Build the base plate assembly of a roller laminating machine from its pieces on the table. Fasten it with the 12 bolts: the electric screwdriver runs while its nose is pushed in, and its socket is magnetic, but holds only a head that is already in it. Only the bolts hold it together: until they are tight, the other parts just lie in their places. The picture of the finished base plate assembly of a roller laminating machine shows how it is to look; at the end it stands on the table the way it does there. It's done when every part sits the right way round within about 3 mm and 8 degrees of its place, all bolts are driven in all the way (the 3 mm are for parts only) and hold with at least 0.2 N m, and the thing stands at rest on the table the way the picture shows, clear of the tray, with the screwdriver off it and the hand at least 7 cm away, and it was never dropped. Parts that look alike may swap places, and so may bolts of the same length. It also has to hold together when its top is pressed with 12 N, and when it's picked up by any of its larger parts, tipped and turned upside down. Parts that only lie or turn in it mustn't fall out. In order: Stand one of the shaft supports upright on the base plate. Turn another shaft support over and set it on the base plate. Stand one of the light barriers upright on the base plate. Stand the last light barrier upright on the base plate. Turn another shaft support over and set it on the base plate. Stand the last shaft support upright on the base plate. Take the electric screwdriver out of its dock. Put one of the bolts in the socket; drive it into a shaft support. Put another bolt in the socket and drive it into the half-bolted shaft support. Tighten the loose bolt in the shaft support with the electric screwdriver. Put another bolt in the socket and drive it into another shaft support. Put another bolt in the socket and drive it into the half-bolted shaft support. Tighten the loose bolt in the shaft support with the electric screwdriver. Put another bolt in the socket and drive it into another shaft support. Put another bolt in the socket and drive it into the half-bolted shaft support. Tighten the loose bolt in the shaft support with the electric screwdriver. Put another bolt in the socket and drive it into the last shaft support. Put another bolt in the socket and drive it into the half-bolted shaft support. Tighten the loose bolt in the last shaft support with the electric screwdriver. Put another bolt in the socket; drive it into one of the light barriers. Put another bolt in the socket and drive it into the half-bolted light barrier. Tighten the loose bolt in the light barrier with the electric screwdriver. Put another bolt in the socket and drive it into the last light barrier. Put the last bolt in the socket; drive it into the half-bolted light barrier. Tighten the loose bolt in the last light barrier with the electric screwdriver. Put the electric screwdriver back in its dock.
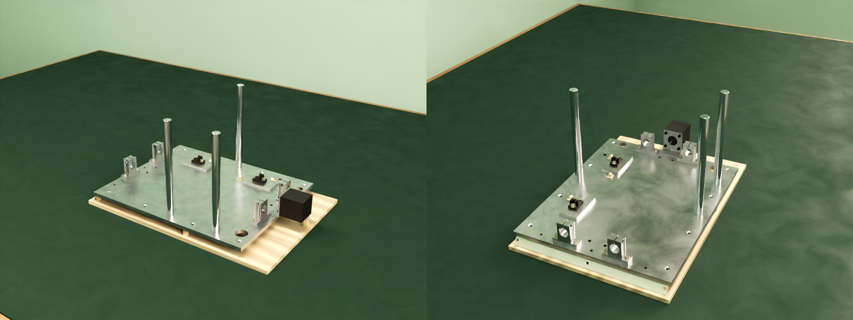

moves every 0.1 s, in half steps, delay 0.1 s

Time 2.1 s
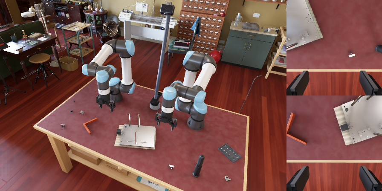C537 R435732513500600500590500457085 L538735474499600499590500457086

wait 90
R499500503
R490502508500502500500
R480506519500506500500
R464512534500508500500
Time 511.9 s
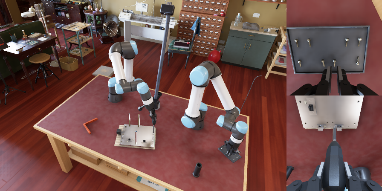C537 R524755518534594496510501600032 L665803473499600500549501413010

hold
hold
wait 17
R499500503
R499502503
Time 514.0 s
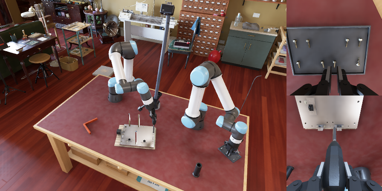C537 R524755518534594496510500600032 L665804473500600500549500413010

R499502503
R499502503
R500502500
R500502500
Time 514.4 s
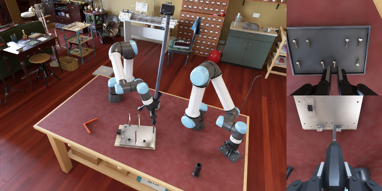C537 R524756519534594496510500600032 L665804473500600500549500413010

R500504500
R500504500
hold
R500504500
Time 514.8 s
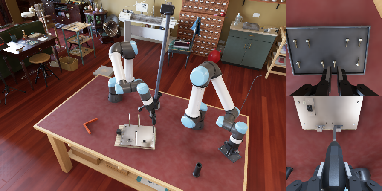C537 R524757519534594496510500600032 L665804473500600500549500413010

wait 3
R500498500
R500494500
R500494500
hold
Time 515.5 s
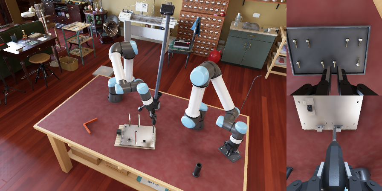C537 R524757519534594496510500600032 L665804473500600500549500413010

R501500502
R501502502
R500504500
R499506498
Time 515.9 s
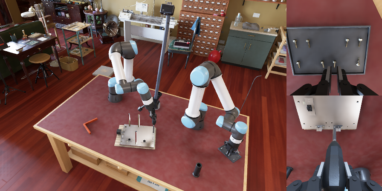C537 R524757519534594496510500600032 L665804473500600500549500413010

hold
hold
hold
hold
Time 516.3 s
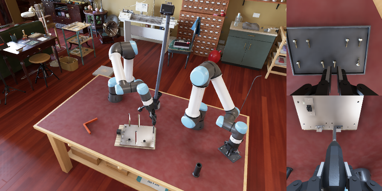C537 R524758519534594496510500600032 L665804473500600500549500413010

hold
hold
hold
hold
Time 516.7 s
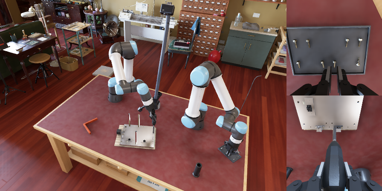C537 R524758519534594496510500600032 L665804473500600500549500413010

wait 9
R500500500
R500502500
R500504500
R500504500
R502504499
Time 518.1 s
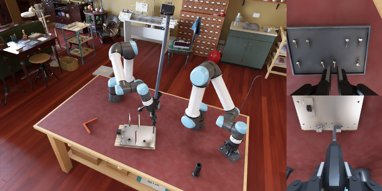C537 R524758519534594496510500600032 L665804473500600500549500413010

R504502500
R503502501
R498502501
R494502500
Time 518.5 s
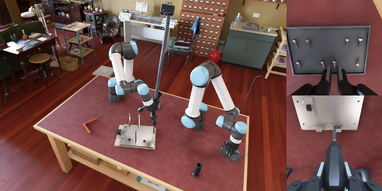C537 R524759519533594496510501600032 L665804473500600500549500413010

R494502500
hold
R502502499
hold
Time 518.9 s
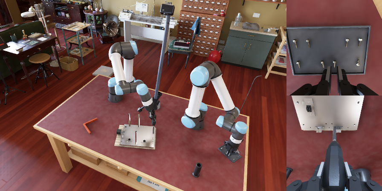C537 R524759519534594496510500600032 L665804473500600500549500413010

R502502499
hold
hold
hold
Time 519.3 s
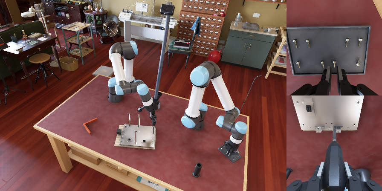C537 R524759519534594497510500600032 L665804473500600500549500413010

R500504500
R500506500
R500508500
hold
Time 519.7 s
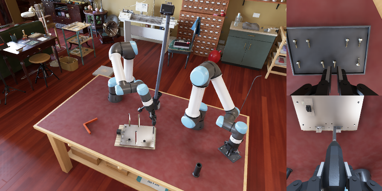C537 R524759519534594497510500600032 L665804473500600500549500413010

hold
hold
hold
R500506500
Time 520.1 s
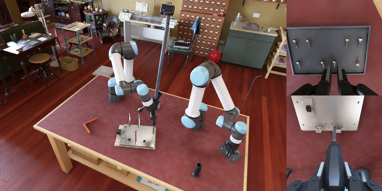C537 R524759519534594497510500600032 L665804473500600500549500413010

R500508500
R500510500
hold
R500508500
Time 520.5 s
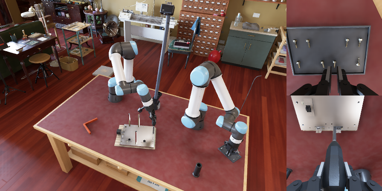C537 R524760519534594497510500600032 L665804473500600500549500413010

R500510500
hold
hold
hold
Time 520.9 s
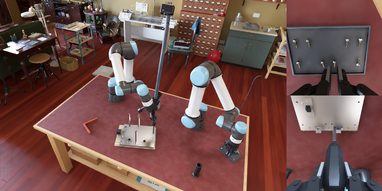C537 R524760519534594497510500600032 L665804473500600500549500413010

hold
R502510499
hold
hold
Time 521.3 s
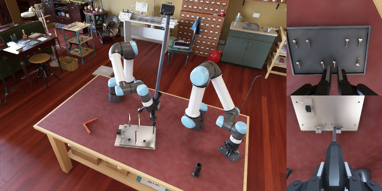C537 R524760519534594497510500600032 L665804473500600500549500413010

hold
R500510500
hold
R500510500
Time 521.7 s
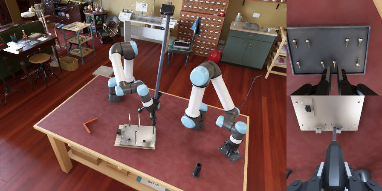C537 R524760519534594497510500600032 L665804473500600500549500413010

hold
hold
hold
R500510500
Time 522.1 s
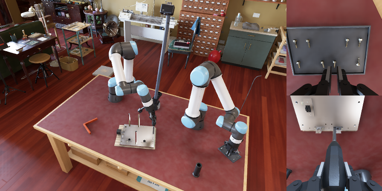C537 R524760519534594497510500600032 L665804473500600500549500413010

L500502500
L500504500
L500508500
L500510500500498500500
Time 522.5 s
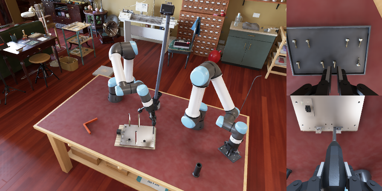C537 R524761519534594497510500600032 L665804473500600500549500413010

R500510500 L500512500
L500508500
L500506500500500500503
R502510499
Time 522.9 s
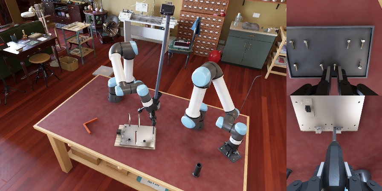C537 R524761519534594496510500600032 L665806473500600500550500413010

L500500500500500500495
hold
hold
hold
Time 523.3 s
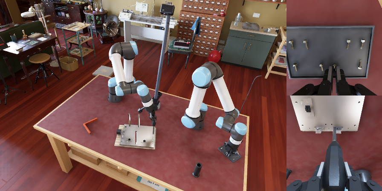C537 R524761519534594497510500600032 L665806473500600500550500413006

R500510500
hold
hold
hold
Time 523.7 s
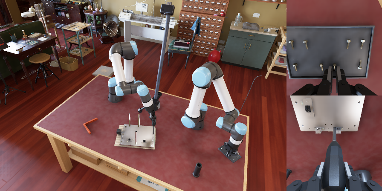C537 R524761519534594497510500600032 L665806473500600500550500413006

hold
hold
R500510500 L505500502
L506502504
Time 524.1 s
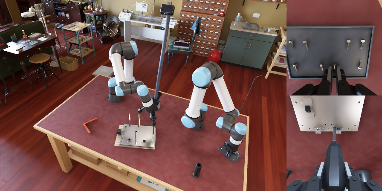C537 R524761519534594496510500600032 L665806473500600500550500413006

hold
L500502500
hold
L500502500500500500504
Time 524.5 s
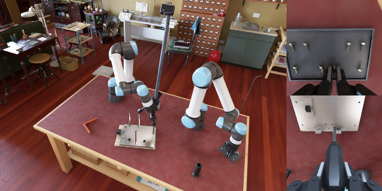C537 R524761519534594496510500600032 L665807473500600500550500413006

L500502500500500500504
hold
L500502500500500500497
L500498500
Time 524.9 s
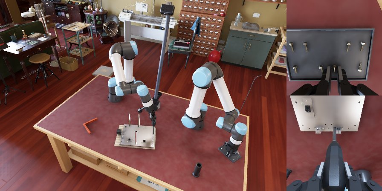C537 R524761519534594496510500600032 L666807473500600500550500413010

L500502500500500500497
hold
hold
hold
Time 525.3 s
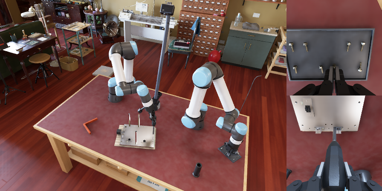C537 R524761519534594496510500600032 L666807473500600500550500413002

hold
hold
hold
hold
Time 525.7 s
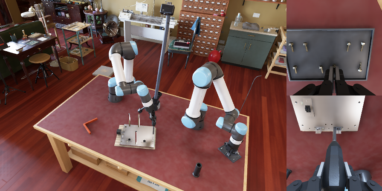C537 R524761519534594496510500600032 L666807473500600500550500413002

L500500500
L500494500
L500488500
L500486500
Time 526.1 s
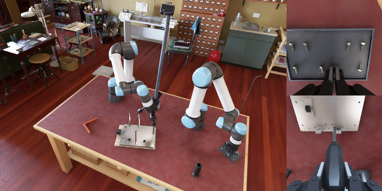C537 R524761519534594496510500600032 L665806473500600500550500413002

L500488500
L500490500
L500490500
L500492500
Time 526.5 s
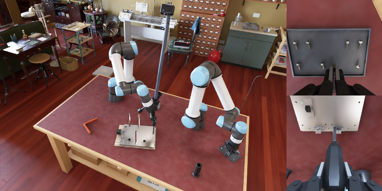C537 R524761519534594496510500600032 L665804473500600500550500413002

L500494500
hold
hold
hold
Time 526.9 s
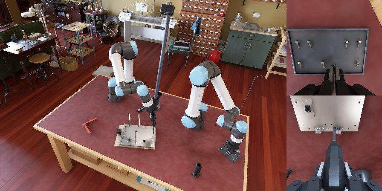C537 R524761519534594496510500600032 L665802473500600500550500413002

hold
hold
hold
R500508500
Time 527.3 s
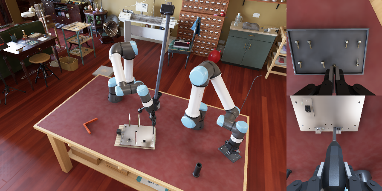C537 R524761519534594496510500600032 L665802473500600500550500413002

R500504500
R500494500
R500484500
R500474500
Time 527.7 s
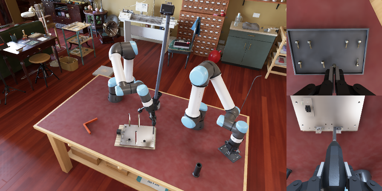C537 R524760519534594496510500600032 L665802473500600500550500413002

R502462499
R502462506
R501468513
R503478523
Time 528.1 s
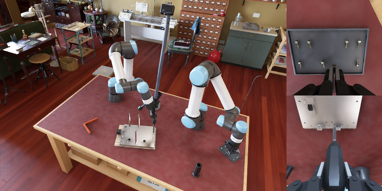C537 R524754520533594496510501600032 L665802473500600500550500413002

R502490527
R502504527
R503514523
R502520514
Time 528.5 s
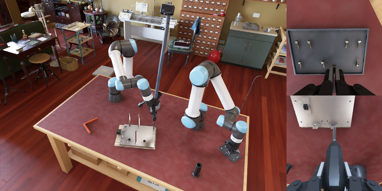C537 R525752525534594496510501600032 L665802473500600500550500413002

R500522506
R501520502
R500512500
R500504500
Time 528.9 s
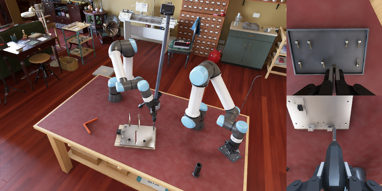C537 R525757527534594496510500600032 L665802473500600500550500413002

hold
hold
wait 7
R499500498
R499500496
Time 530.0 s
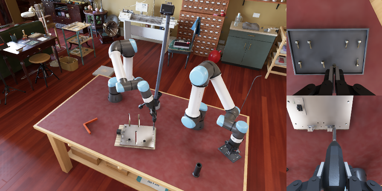C537 R525758527534594496510501600032 L665802473500600500550500413002

R498500494
R499502496
R497504499
R498504501
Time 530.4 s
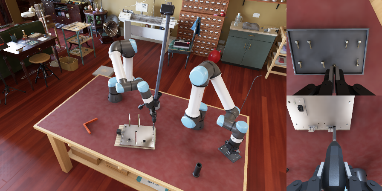C537 R525758526534594496510500600032 L665802473500600500550500413002

R500504500
R500506500
R500506500
R500508500
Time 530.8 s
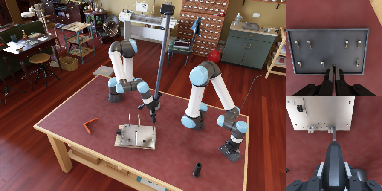C537 R524760526534594496510500600032 L665802473500600500550500413002

R500506500
hold
hold
hold
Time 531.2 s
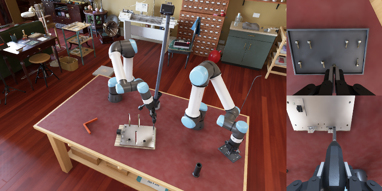C537 R524760526534594497510500600032 L665802473500600500550500413002

hold
R500506500
R500508500
hold
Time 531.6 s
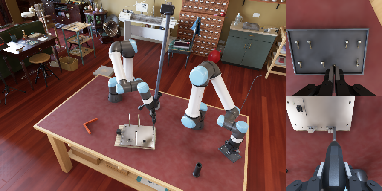C537 R524760526534594497510500600032 L665802473500600500550500413002

hold
hold
hold
hold
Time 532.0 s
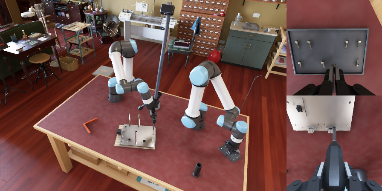C537 R524760526534594497510500600032 L665802473500600500550500413002

R500508500
R500510500
hold
R501510502
